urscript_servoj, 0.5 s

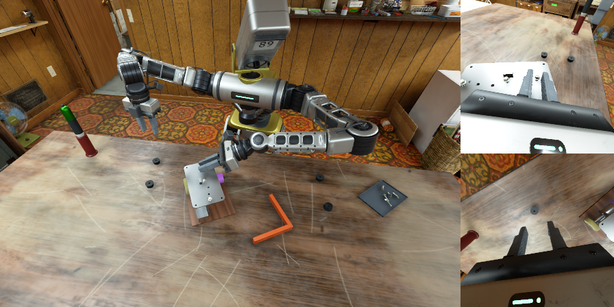R joints 134 60 -111 109 -65 100 46, 380 -280 172, 0 0 -100, 0 100 0, 41. L joints 98 41 -103 124 -144 23 52, 433 -47 113, 43 -82 -39, -90 -41 -12, 17. Torso joints 222. Base. Camera 871 215 635, -69 -25 -68, -34 94 -1
servoj([2.3349, 1.0552, -1.9417, 1.8977, -1.1318, 1.7443, 0.8110]) # right
rq_move(161) # right
servoj([1.7111, 0.7098, -1.8030, 2.1601, -2.5095, 0.4038, 0.9135]) # left
rq_move(214) # left
set_torso([0.222])
set_base([0.000, 0.000, 0.0000])

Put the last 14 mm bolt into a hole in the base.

servoj([1.7690, 0.7552, -1.8178, 2.2039, -2.4520, 0.3965, 0.8933]) # left
rq_move(184) # left
set_base([0.000, 0.000, -0.0001])
